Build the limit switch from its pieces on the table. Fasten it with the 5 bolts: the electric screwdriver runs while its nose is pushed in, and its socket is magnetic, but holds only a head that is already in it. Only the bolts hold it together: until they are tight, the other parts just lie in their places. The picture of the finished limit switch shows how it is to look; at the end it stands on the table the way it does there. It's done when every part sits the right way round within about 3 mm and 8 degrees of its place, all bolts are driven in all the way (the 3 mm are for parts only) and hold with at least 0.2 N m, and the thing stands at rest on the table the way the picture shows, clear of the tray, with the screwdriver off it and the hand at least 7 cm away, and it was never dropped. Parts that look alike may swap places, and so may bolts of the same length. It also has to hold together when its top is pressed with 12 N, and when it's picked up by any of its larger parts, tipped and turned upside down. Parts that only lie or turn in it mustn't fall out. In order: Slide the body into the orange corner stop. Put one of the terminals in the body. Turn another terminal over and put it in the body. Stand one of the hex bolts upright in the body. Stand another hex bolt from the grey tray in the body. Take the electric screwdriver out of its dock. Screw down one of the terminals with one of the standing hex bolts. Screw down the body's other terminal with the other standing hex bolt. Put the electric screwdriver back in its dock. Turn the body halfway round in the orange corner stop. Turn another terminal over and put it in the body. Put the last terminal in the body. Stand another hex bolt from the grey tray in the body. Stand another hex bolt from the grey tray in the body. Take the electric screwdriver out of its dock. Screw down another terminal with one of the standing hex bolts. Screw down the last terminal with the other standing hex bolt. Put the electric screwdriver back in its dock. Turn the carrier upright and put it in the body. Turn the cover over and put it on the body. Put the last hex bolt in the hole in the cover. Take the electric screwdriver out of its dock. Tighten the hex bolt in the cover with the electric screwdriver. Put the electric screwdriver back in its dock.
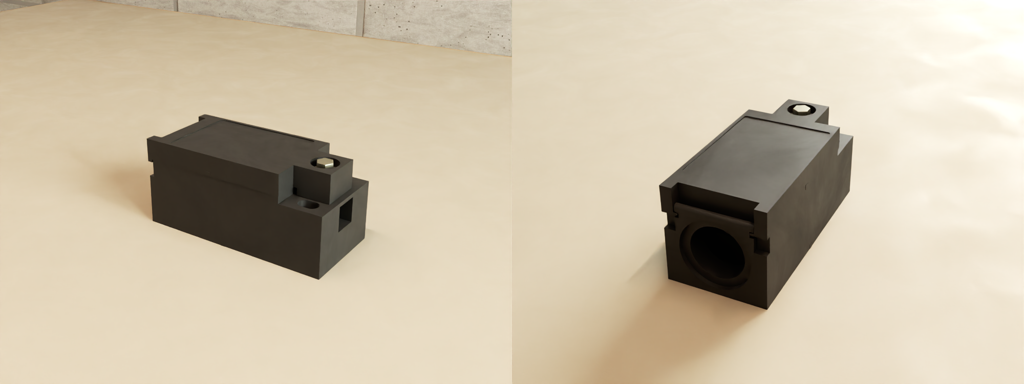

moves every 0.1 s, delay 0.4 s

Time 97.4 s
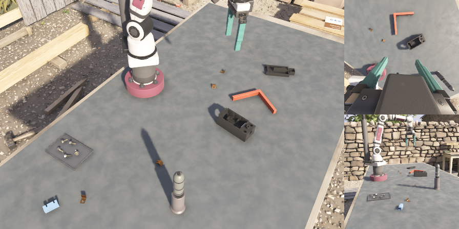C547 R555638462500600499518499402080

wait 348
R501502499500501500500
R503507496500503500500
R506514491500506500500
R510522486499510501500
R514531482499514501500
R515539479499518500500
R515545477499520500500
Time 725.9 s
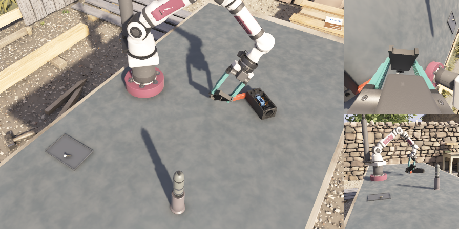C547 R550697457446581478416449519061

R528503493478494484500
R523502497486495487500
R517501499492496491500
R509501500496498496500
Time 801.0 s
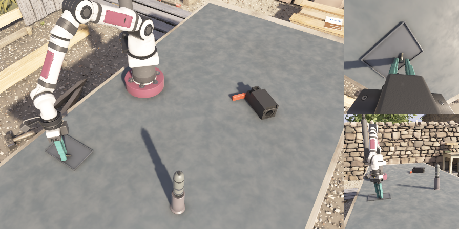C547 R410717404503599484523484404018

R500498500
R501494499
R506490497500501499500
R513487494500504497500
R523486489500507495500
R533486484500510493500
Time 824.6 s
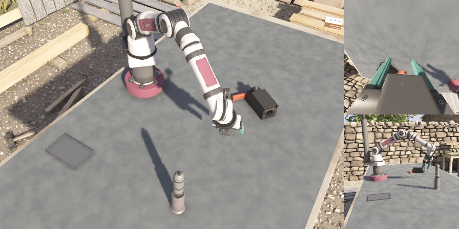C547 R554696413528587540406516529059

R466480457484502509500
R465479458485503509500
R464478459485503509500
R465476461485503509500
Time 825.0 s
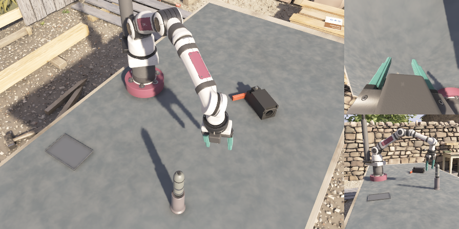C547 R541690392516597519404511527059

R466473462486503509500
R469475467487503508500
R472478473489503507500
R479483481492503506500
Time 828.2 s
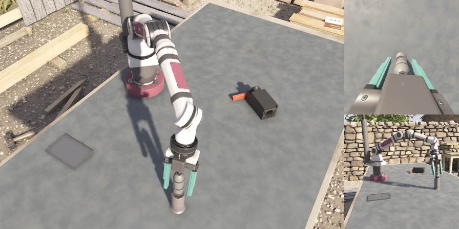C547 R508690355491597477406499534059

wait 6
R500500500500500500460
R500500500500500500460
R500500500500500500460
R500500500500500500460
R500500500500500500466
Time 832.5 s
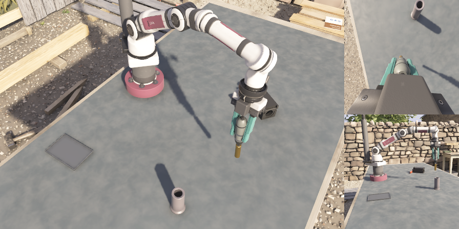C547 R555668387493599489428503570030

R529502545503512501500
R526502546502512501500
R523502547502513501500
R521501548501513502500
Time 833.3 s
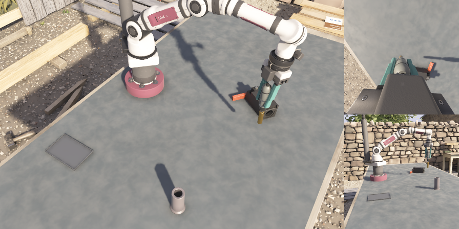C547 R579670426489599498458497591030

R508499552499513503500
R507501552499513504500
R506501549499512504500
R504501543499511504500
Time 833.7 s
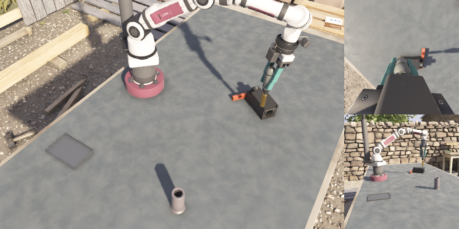C547 R586670448485599500476496597030

R502500535499509503500
R501500524499506502500
R500500514499504501500
hold
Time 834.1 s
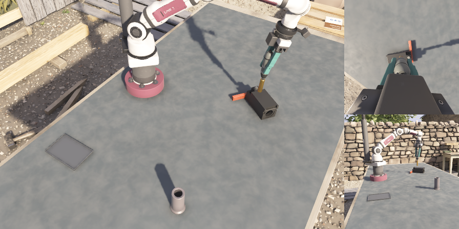C547 R589670469479598501494498600030

R500499502
R500499500
hold
hold
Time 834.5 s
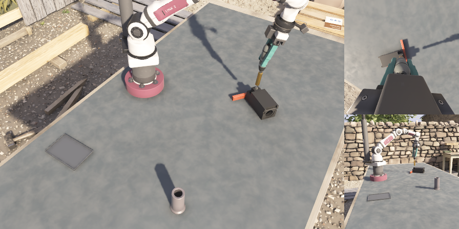C547 R589671478477597501503500600030

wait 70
R499503497503500499500
R498508492507500497500
R497509491509501496500
R498505494506501497500
hold
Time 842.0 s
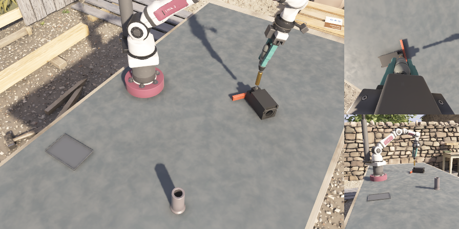C547 R589671478477597501503499600030

hold
hold
hold
hold
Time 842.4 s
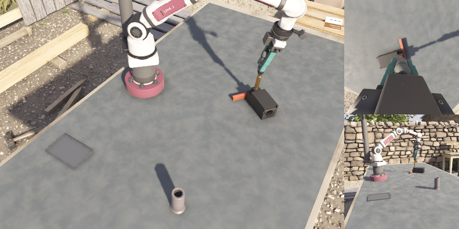C547 R589674475481598511503489599030

R500500500
R500502500
R500502500
R500501500
R501500502498500500500
R502500504496500501500
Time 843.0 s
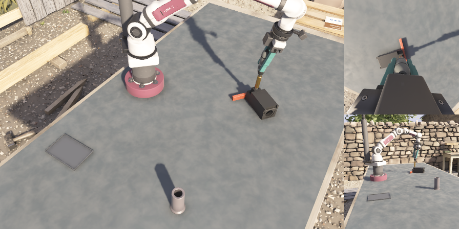C547 R589674475481598511503489599030

R502499505496499502500
R502499505496500501500
R502499506496500501500
R503499505496500501500
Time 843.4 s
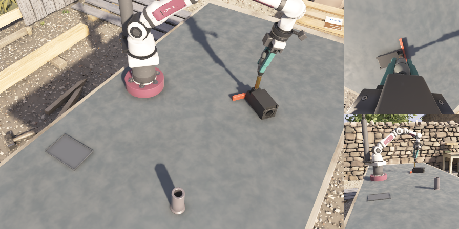C547 R589675476481598509503491600030

R502499503497500501500
R501500501
hold
hold
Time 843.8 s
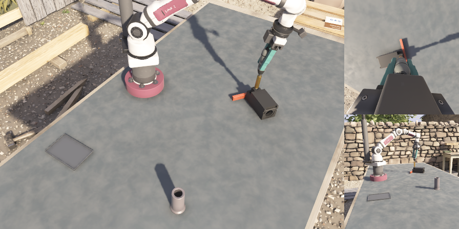C547 R589675478478597503503498600030

hold
hold
R500502500
R500504500
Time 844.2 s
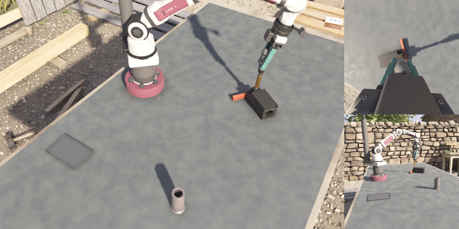C547 R590675478477597501503500600030

R500505500
R500506500
R501506500
R501507500
hold
R500504500
R500504500
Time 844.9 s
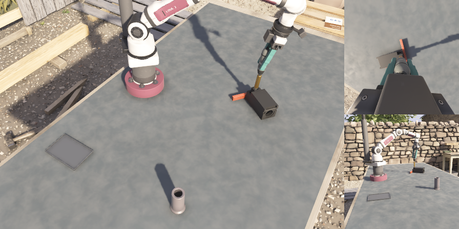C547 R590676479477597501503500600030

hold
R500504500
R500505500
hold
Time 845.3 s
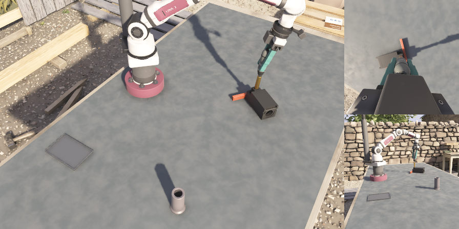C547 R590677479477597501503500600030

hold
R500505500
hold
R500505500
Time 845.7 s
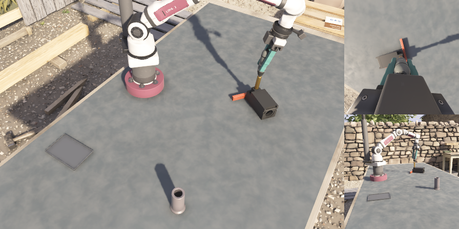C547 R590677479477597501503500600030

R500505500
R500505500
R500506500
hold
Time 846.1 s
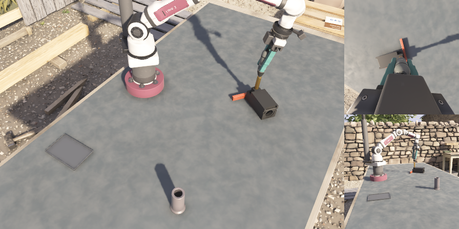C547 R590677479477597501503500600030

R500506500
R500506500
R500506500
R500507500
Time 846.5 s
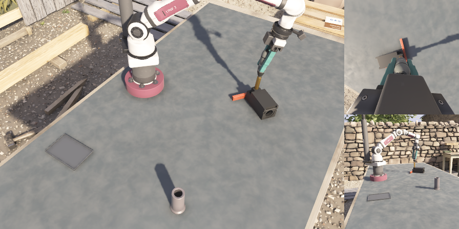C547 R590678479477597501503500600030

hold
hold
hold
hold
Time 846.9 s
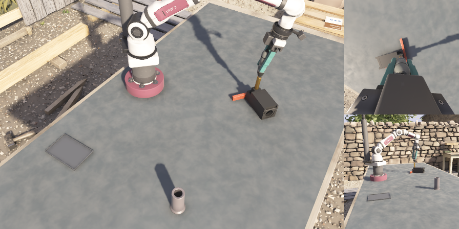C547 R590678479477597501503500600030

hold
hold
hold
hold
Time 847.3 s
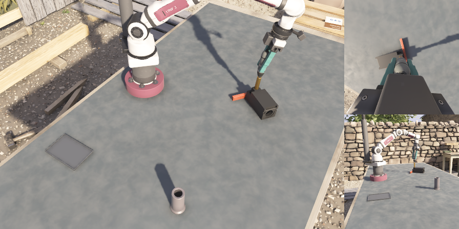C547 R590678479477597501503500600030

hold
hold
hold
hold
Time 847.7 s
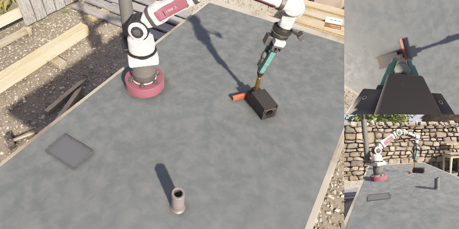C547 R590678479477597501503500600030

hold
hold
hold
hold
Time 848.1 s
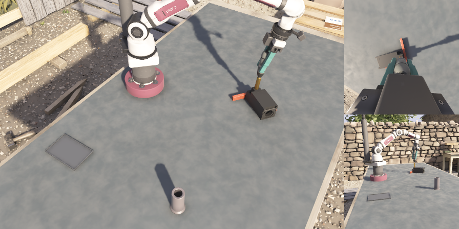C547 R590678479477597501503500600030

hold
hold
hold
hold
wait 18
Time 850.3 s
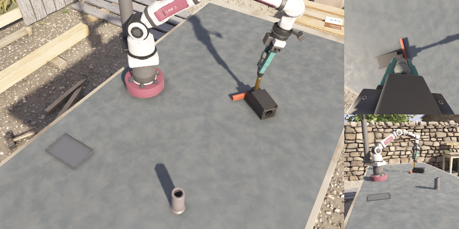C547 R590678479477597501503500600030

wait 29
R500501500
R500499500
R500498500
R500499500
R500499501501500500500
hold
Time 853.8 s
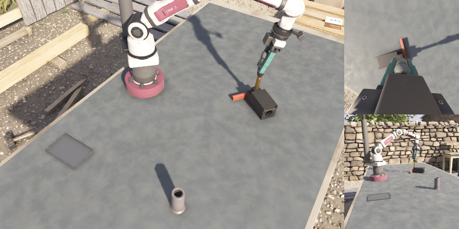C547 R590678479477597501503500600030

R499500502
R499500502502500500500
hold
hold
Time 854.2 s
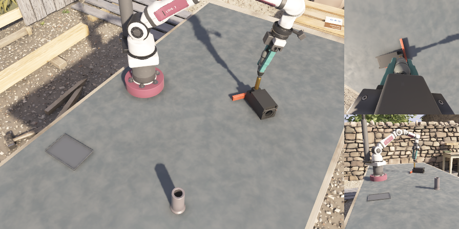C547 R590677478477597501503500600030

hold
hold
hold
hold
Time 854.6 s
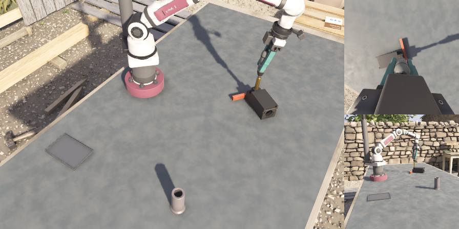C547 R590677479478597501503500600030

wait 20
R500499501
R500498501
hold
R499497502
hold
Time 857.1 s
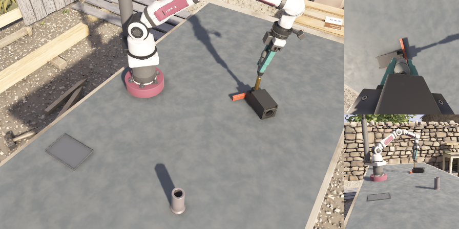C547 R590677479478597501503500600030

R500497502
R500497501
hold
R500498501501500500500
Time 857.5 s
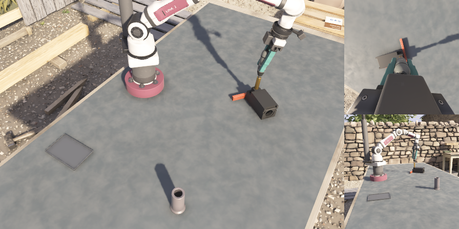C547 R590677479478597501503499600030

R500498501
R500498500
R500498500500500500500
R500498500
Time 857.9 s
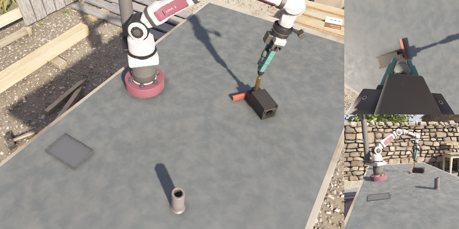C547 R590677479477597501503499600030

R500498500
R500497499
hold
R500498500
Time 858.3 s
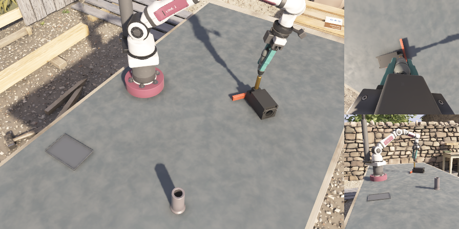C547 R590676479477597501503500600030

hold
hold
hold
hold
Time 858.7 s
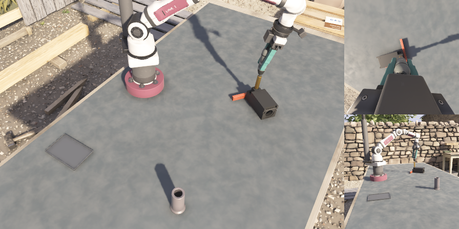C547 R590675478477597501503500600030

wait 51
R500497497
R501494492501498499500
R502492482501496498500
R503492473501493497500
R502493461501490496500
R499493451501489495500
R496493446501488495500
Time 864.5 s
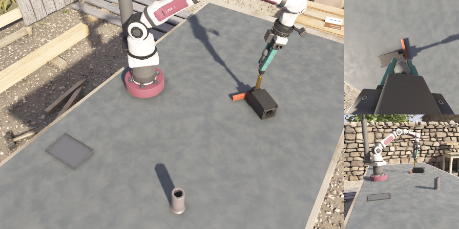C547 R590674476478598502501499600030

R494495446500487495500
R491496447500487496500
R488495448499487496500
R486495448498487496500
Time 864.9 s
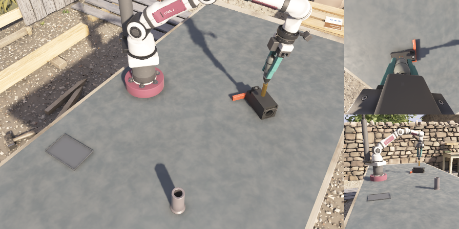C547 R590671458484599501487497599030

R484496448498487497500
R482496448498487498500
R479496449497487498500
R477495451497487498500
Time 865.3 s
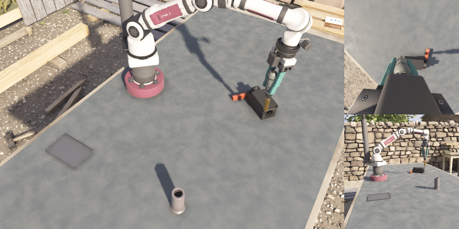C547 R586669436490600499468498595030

R475495453497487499500
R473496454496488500500
R470496455496488500500
R467496456497488500500
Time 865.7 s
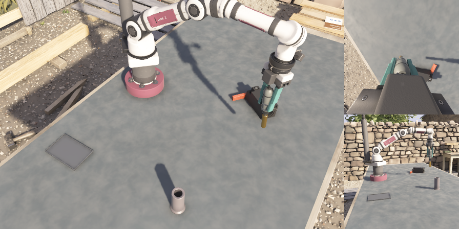C547 R577668414494600495450502587030

R465497457497488501500
R463497460496488502500
R461497462496489502500
R459497464497489502500
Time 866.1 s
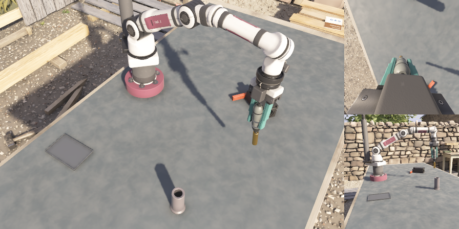C547 R565666395497599490435506576030

R457497465497488503500
R456497468497488504500
R455498470497489504500
R454498473498489504500
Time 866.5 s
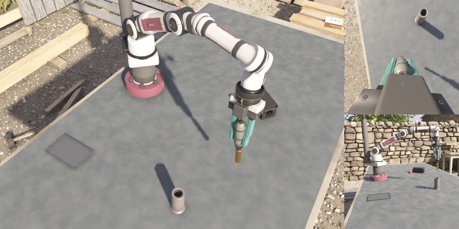C547 R549665378497599485423507563030

R453499476498489504500
R456499480498490504500
R462498483499492504500
R472498488500494504500
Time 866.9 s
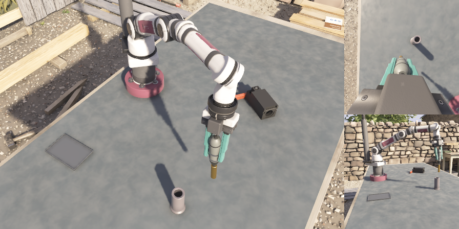C547 R530664364495598481413505549030

R481499493500496503500
R490500497
hold
hold
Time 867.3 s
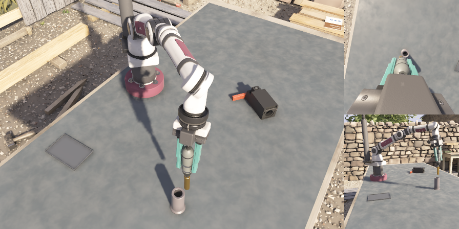C547 R512664356492597478407501536030

hold
hold
hold
hold
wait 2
